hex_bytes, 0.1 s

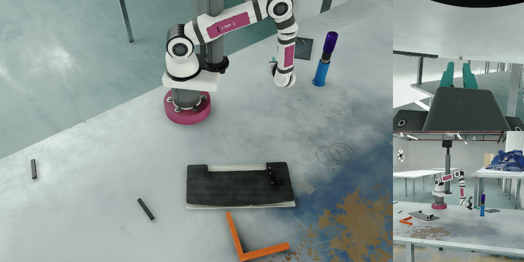R 278 833 1082, 8 38 92, -100 1 9, 15. Camera 857, -5 76 65, 100 6 0

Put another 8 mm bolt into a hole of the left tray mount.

7FC80780A800800800CFE
